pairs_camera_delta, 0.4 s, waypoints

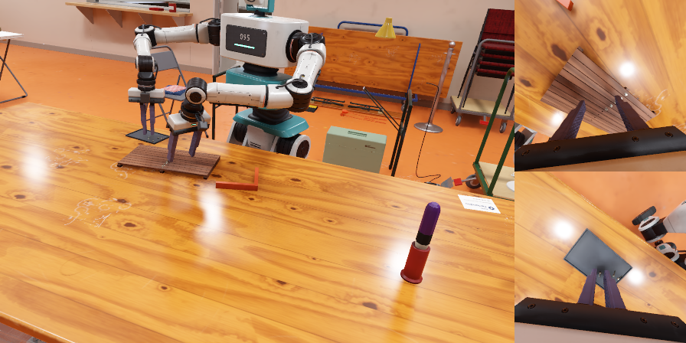R -431 -160 1478, -6 92 38, 99 2 11, 17. L -256 -57 1254, -31 69 66, -76 24 -60, 71. Base. Camera 570, 7 -89 -44

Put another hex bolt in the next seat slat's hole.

R: position x=-2 y=+13 z=+13 rotation rx=+0.1 ry=-0.9 rz=-0.4 grip=-5 | L: position x=+0 y=+0 z=+0 rotation rx=-0.1 ry=+0.0 rz=+0.0 | base forward=+0 left=+0 turn_left=+0.0
